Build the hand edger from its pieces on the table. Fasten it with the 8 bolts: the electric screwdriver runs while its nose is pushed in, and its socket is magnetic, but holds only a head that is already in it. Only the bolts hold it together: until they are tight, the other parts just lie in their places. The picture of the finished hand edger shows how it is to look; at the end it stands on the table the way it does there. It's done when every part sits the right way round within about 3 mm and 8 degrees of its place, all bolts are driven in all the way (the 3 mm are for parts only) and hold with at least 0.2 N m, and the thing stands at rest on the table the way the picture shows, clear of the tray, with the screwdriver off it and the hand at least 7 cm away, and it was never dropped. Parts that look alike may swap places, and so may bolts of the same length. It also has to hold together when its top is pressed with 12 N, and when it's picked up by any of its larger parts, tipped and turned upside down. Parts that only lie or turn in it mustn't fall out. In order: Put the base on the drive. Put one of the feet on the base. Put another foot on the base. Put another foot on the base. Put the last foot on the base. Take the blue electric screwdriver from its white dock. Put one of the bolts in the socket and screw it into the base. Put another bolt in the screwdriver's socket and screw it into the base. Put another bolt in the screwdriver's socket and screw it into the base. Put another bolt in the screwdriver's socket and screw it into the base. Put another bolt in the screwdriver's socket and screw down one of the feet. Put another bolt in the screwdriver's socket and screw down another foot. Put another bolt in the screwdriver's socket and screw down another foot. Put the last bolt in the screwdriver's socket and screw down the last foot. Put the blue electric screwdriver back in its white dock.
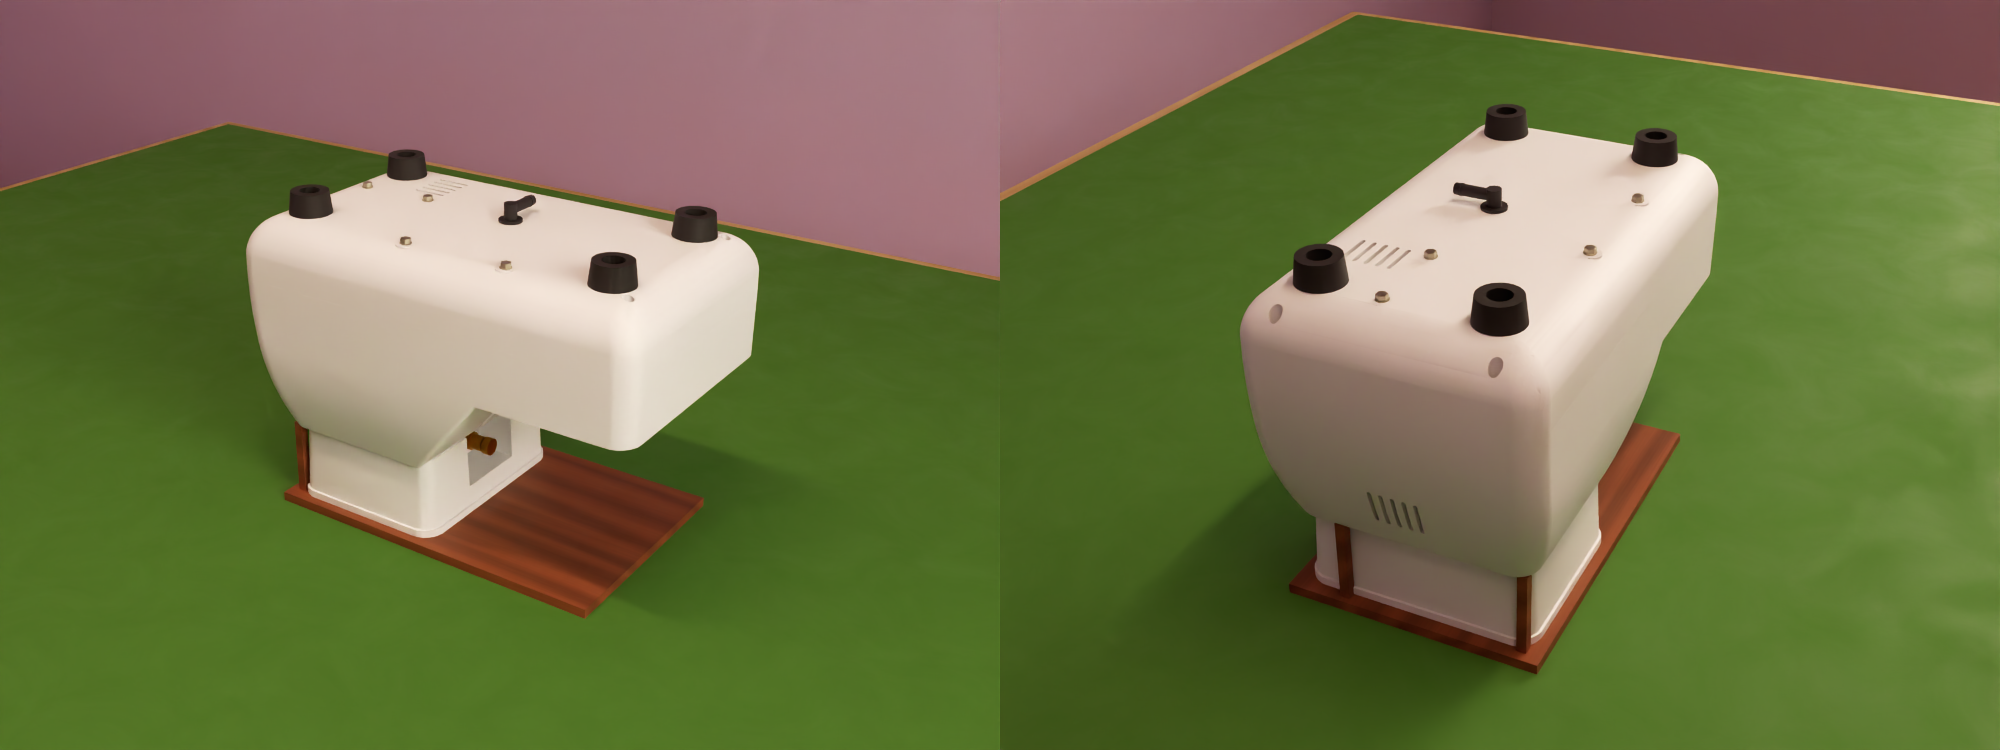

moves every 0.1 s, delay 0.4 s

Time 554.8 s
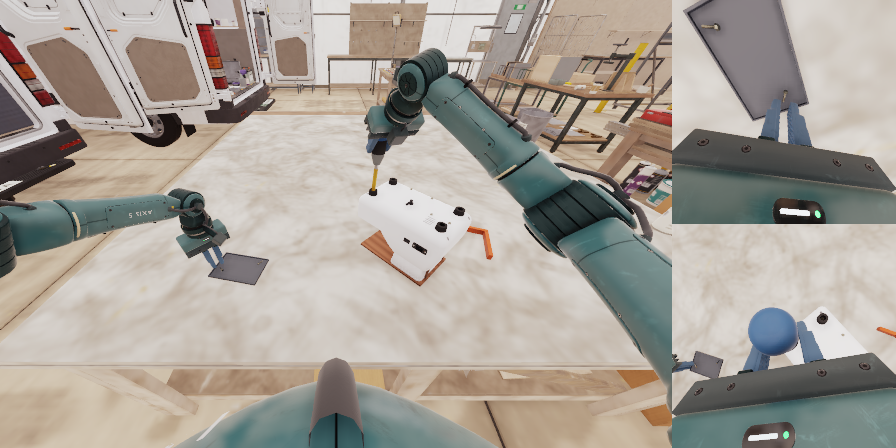C540 R528556392484578560597501524036e581547309 L414630358500600500430500428012e395545293 E500540

R500500503
R498500502
R498500501
R498500499
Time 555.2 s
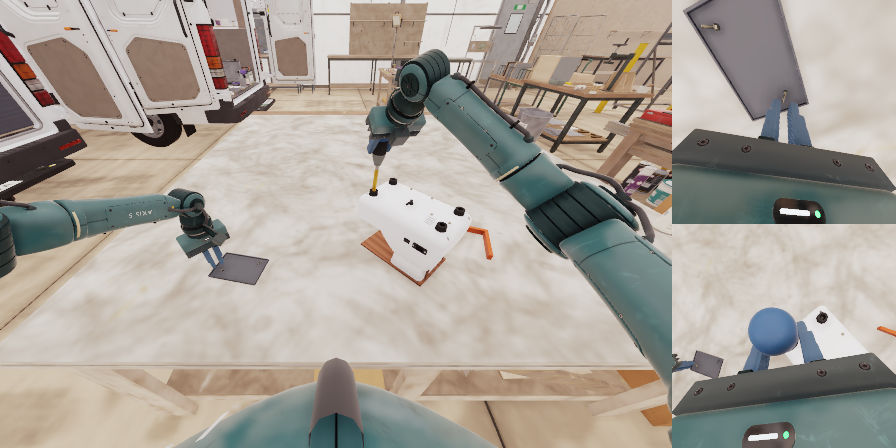C540 R529556392484578560597502524036e582548309 L414630358500600500430500428012e395545293 E500540

R499500498
hold
R501500499
R501500500
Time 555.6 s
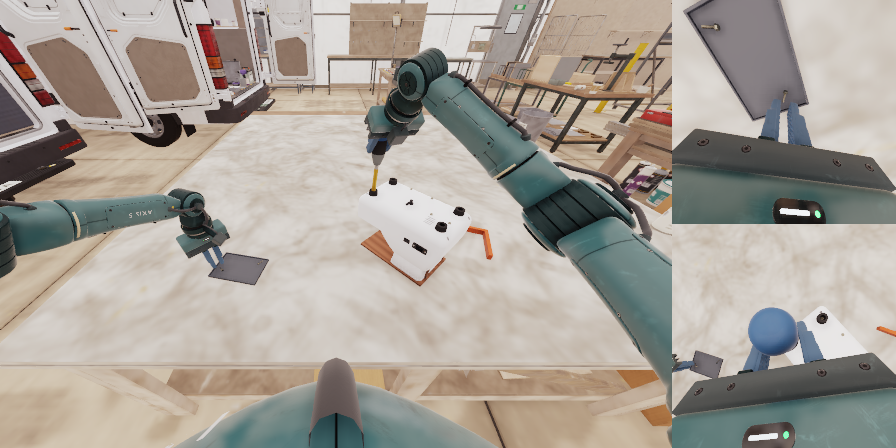C540 R528556392484579560597501524036e581547309 L414630358500600500430500428012e395545293 E500540

R501500502
hold
hold
R500500500
